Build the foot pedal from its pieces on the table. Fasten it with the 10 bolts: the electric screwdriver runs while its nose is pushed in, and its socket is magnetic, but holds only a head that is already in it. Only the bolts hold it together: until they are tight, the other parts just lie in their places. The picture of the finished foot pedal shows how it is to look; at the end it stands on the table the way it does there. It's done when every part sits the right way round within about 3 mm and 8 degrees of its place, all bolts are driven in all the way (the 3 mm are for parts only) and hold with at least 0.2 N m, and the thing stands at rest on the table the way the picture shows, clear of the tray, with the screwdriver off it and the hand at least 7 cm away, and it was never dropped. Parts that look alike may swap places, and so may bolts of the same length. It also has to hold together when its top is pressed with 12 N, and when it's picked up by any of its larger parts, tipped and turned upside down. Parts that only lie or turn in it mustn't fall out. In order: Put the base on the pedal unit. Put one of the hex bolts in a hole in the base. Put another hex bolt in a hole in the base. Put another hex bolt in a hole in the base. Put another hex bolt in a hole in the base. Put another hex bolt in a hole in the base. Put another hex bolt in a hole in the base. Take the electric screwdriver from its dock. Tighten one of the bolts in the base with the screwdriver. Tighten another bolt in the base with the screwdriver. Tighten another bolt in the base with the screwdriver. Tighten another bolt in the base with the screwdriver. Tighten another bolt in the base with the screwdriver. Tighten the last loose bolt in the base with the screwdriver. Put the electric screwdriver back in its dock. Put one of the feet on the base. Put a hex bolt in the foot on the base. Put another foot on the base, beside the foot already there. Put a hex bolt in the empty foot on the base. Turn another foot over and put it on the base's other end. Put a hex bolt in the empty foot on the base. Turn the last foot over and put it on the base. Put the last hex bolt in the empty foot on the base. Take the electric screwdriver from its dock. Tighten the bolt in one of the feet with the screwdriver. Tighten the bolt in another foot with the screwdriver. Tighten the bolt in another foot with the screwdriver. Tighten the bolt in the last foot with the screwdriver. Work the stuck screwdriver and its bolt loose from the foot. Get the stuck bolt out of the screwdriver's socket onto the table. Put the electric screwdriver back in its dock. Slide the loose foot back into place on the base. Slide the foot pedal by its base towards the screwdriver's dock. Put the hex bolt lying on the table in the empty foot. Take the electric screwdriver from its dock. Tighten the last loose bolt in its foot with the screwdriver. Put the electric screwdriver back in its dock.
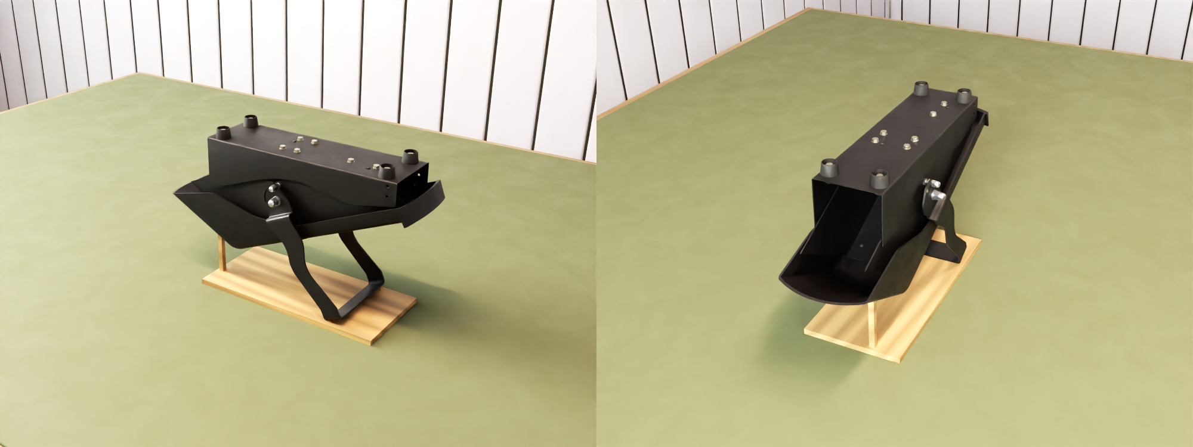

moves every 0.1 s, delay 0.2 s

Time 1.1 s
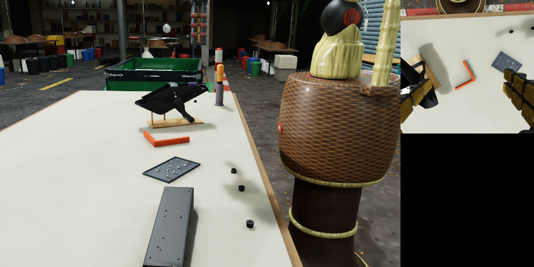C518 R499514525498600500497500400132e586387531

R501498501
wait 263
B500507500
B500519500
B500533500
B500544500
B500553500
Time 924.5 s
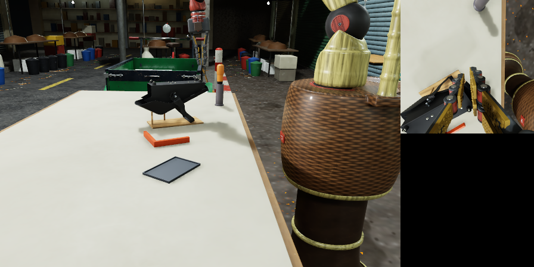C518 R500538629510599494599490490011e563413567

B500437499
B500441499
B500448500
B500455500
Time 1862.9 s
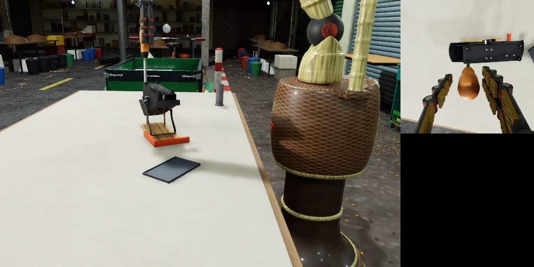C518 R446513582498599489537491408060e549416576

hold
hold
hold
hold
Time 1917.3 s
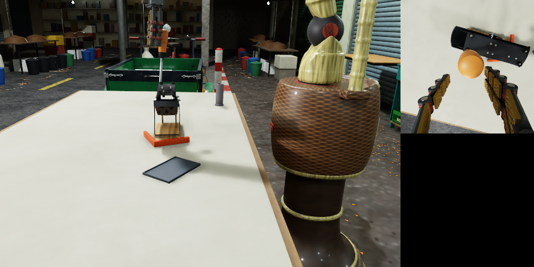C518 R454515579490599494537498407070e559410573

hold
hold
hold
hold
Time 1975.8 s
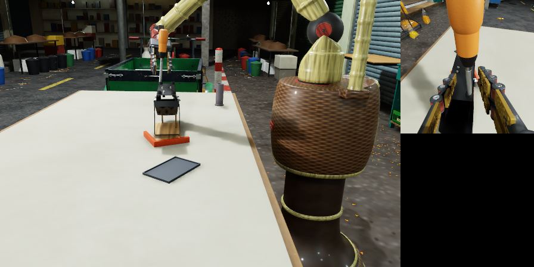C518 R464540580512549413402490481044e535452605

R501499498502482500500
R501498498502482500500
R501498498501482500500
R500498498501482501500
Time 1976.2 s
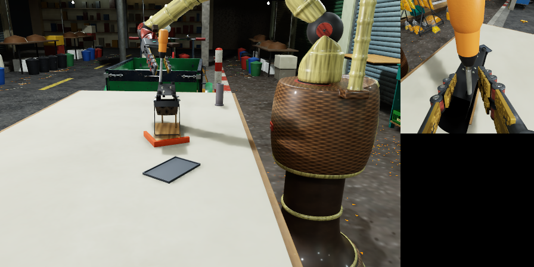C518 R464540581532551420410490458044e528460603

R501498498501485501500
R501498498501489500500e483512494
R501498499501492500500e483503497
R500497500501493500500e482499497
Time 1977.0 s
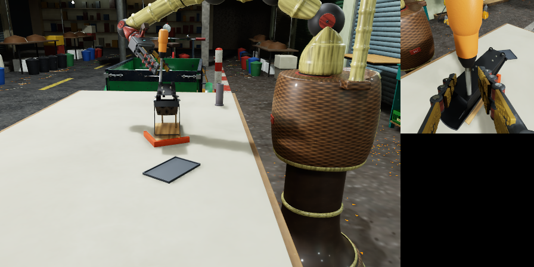C518 R463540581557553437429492430044e515465598

R502497499
hold
hold
hold
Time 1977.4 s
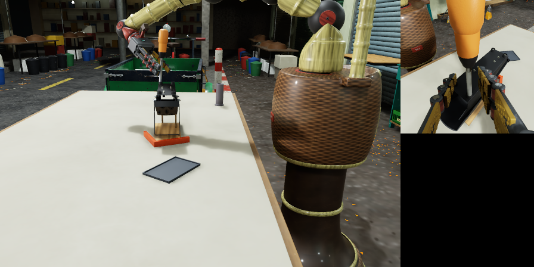C518 R464540581558553438431491428044e515464597

hold
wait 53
R501498499500504500500
R500498499499511500500
R501498500498517500500
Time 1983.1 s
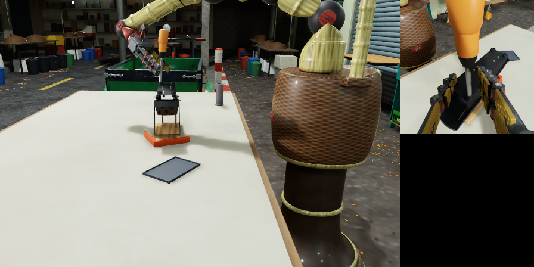C518 R463540581558553438431491428044e515464597

R502498501498519500500
R502499500498520500500
R501499500499520500500
R501499500499520500500
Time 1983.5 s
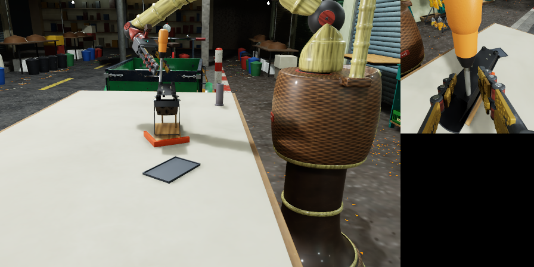C518 R463540580545551427419490443044e519458601

R501498501499519500500
R502498500498519500500
R502498500498519500500
R502498499498520499500
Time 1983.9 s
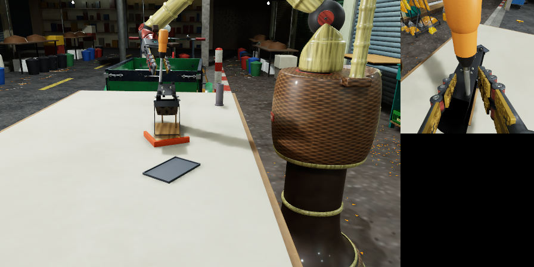C518 R464540580524549416406490467044e526449606

R502498499499519499500
R502498499499519500500
R502498499499519500500
R502498499498519500500
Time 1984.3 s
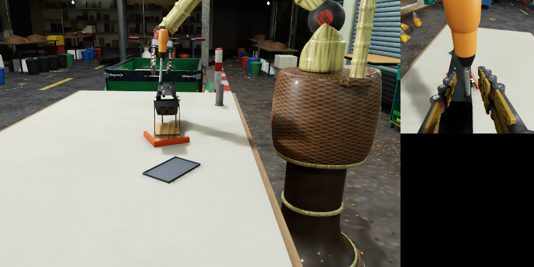C518 R464540579501547412401490493044e533441608

R502498499498519500500
R502498499498519499480
R502498499499520499500
R502498499499519500500
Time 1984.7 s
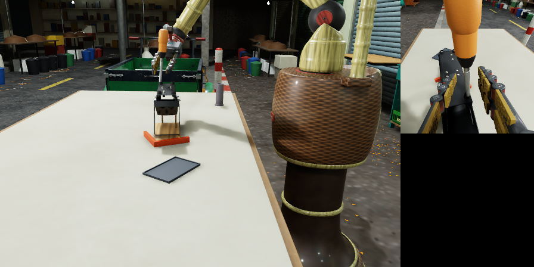C518 R464540579478545413402490520044e541434608

R502498499499519500500
R501498499498519499500
R501498498498519499500
R502499498498519500500
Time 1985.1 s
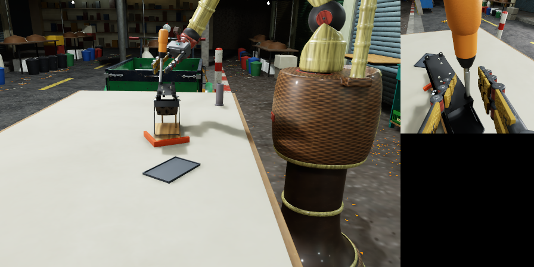C518 R464540578456543421411492545042e548427606

R502499498498519500500
R502498498499519499500
R502498498499519499500
R502498499499520500500
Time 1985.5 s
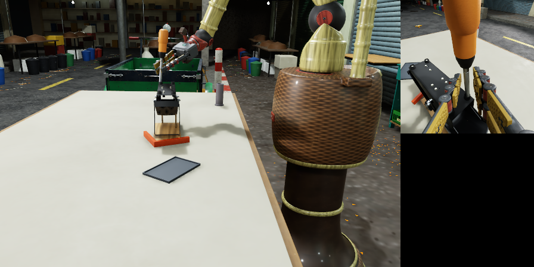C518 R463540578437541434426494567024e554423602

R501499499498520500500
R501498499498515500500
R501499500499508499500
hold
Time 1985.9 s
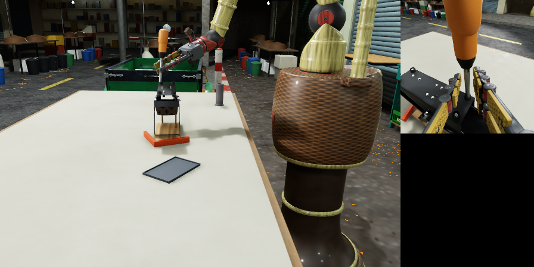C518 R463539577422540453447496585024e559419595

hold
R501498500
hold
hold
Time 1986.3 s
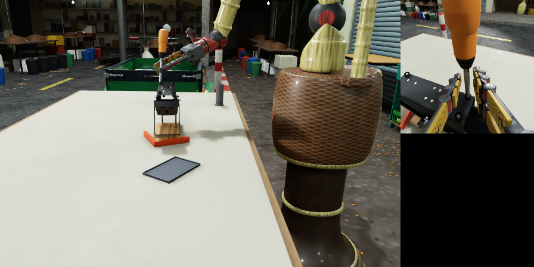C518 R462540577419541458453497588024e560418592

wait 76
R501498500500500501490
hold
R501499499
hold
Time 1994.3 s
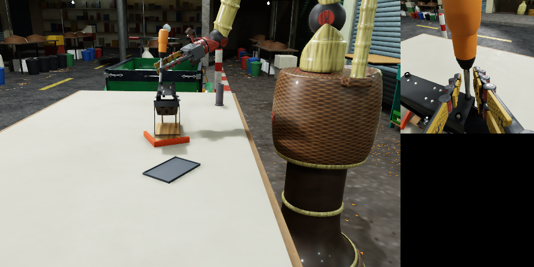C518 R462539577419540458453497588024e560418592

hold
hold
R501498500500500500495
hold
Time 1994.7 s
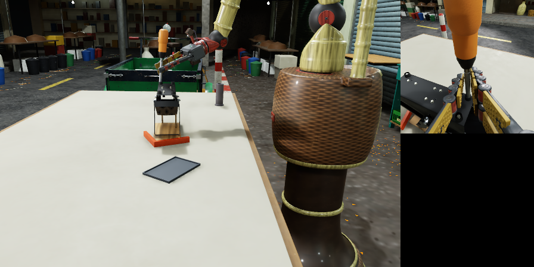C518 R462540577419540458453497588014e560419592

hold
hold
R502498499500500500497
hold
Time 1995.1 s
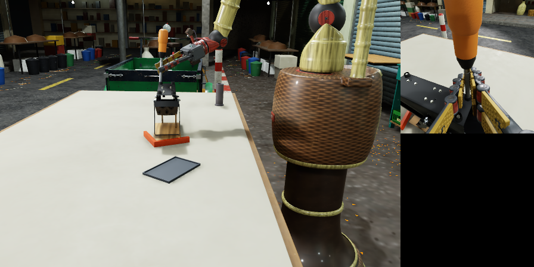C518 R462540577419540458453497588009e560419592

hold
hold
hold
hold
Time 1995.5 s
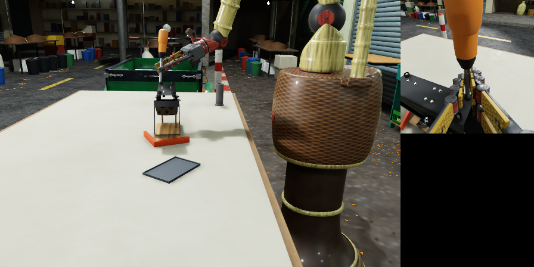C518 R462540577419540458453497588009e560418592

hold
hold
hold
hold
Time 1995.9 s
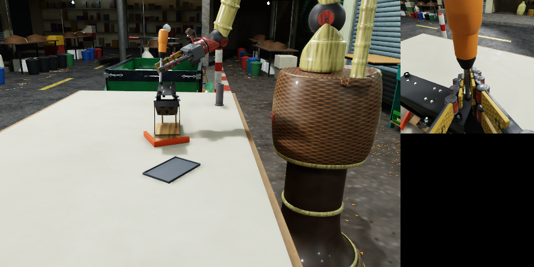C518 R462540577419540458453497588009e560418592

hold
hold
hold
hold
